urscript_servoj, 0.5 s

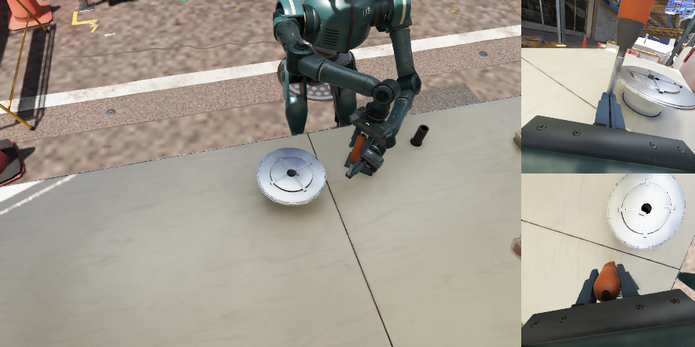R joints 102 10 -93 50 -95 99 -82, 619 -133 1026, 13 -23 -97, -87 -50 0, 32. L joints 46 7 -56 63 -76 19 -66, 612 -121 858, 49 -85 -17, -87 -50 0, 1. Torso joints 347. Base. Camera 1240 -597 1914, -55 13 -83, 22 97 0
servoj([1.7866, 0.1767, -1.6266, 0.8760, -1.6578, 1.7348, -1.4269]) # right
rq_move(180) # right
servoj([0.8007, 0.1224, -0.9776, 1.0974, -1.3238, 0.3339, -1.1458]) # left
rq_move(253) # left
set_torso([0.347])
set_base([0.000, 0.000, 0.0000])

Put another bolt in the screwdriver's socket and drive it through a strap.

servoj([1.7817, 0.1790, -1.6274, 0.8800, -1.6566, 1.7314, -1.4248]) # right
rq_move(254) # right
servoj([0.7803, 0.1069, -0.9500, 1.0807, -1.3047, 0.3458, -1.1997]) # left
rq_move(255) # left
set_base([0.000, 0.000, -0.0001])
